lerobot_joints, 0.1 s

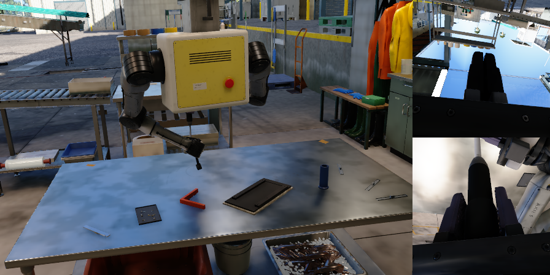R joints 50 27 -59 112 67 -98 146, 440 -56 359, -6 25 -97, -97 -26 -1, 35. L joints 52 4 -124 88 -26 -89 -59, 428 -56 169, 95 -16 -27, 17 99 0, 1. Torso joints 541. Base. Camera -1384 459 819, 90 -30 -31, -33 -94 -5
{"right_j1.pos": 49.7, "right_j2.pos": 26.8, "right_j3.pos": -58.7, "right_j4.pos": 111.7, "right_j5.pos": 67.3, "right_j6.pos": -98.2, "right_j7.pos": 145.9, "right_grip.pos": 37, "left_j1.pos": 52.2, "left_j2.pos": 4.3, "left_j3.pos": -124.0, "left_j4.pos": 88.3, "left_j5.pos": -26.3, "left_j6.pos": -89.4, "left_j7.pos": -59.3, "left_grip.pos": 1, "t1.pos": 541.4, "forward.pos": 0.0, "left.pos": 0.0, "turn_left.pos": 0.0}

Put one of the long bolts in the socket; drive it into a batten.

{"right_j1.pos": 49.6, "right_j2.pos": 26.8, "right_j3.pos": -58.7, "right_j4.pos": 111.6, "right_j5.pos": 67.3, "right_j6.pos": -98.0, "right_j7.pos": 145.8, "right_grip.pos": 0, "left_j1.pos": 51.5, "left_j2.pos": 3.5, "left_j3.pos": -124.9, "left_j4.pos": 86.1, "left_j5.pos": -29.7, "left_j6.pos": -91.0, "left_j7.pos": -58.1, "left_grip.pos": 0, "t1.pos": 541.6, "forward.pos": 0.0, "left.pos": 0.2, "turn_left.pos": 0.0}
